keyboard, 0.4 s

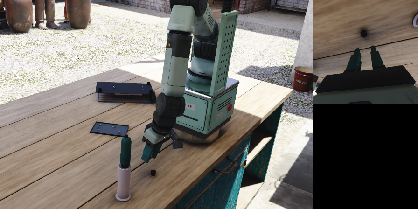R 29 652 1039, -22 96 18, -63 0 -78, 29. Camera 1478, 3 40 91, 100 -8 0

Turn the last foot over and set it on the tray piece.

> d23 f26 s19 i1 q3 j2
